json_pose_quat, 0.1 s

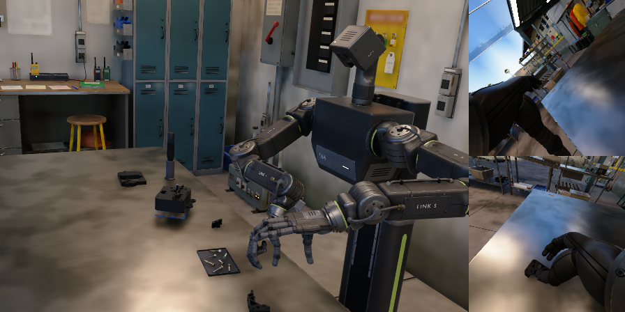R 465 205 122, -1 47 -88, 97 -20 -12, 27, tips 13 22 104, 20 62 105, 5 61 105, -9 34 53, -17 33 48. L 543 372 257, 39 -16 -90, -84 34 -43, 81, tips 12 28 93, 18 -106 93, 3 -106 95, -10 -106 92, -25 -102 73. Base. Camera 1020 1075 699, -43 -86 -28, -90 43 6
{"right": {"position": [0.465, 0.205, 0.122], "rotation": [0.194, -0.761, -0.602, -0.147], "gripper": 0.027, "thumb": [0.013, 0.022, 0.104], "index": [0.020, 0.062, 0.105], "middle": [0.005, 0.061, 0.105], "ring": [-0.009, 0.034, 0.053], "little": [-0.017, 0.033, 0.048]}, "left": {"position": [0.543, 0.372, 0.257], "rotation": [0.121, -0.546, 0.809, -0.181], "gripper": 0.081, "thumb": [0.012, 0.028, 0.093], "index": [0.018, -0.106, 0.093], "middle": [0.003, -0.106, 0.095], "ring": [-0.010, -0.106, 0.092], "little": [-0.025, -0.102, 0.073]}, "base": [0.000, 0.000, 0.000]}

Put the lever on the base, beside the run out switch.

{"right": {"position": [0.488, 0.190, 0.070], "rotation": [0.130, -0.804, -0.557, -0.164], "gripper": 0.032, "thumb": [0.013, 0.017, 0.105], "middle": [0.005, 0.062, 0.105], "ring": [-0.009, 0.034, 0.056], "little": [-0.017, 0.033, 0.049]}, "left": {"index": [0.018, -0.106, 0.094], "middle": [0.003, -0.107, 0.094], "ring": [-0.010, -0.107, 0.092], "little": [-0.024, -0.103, 0.073]}}
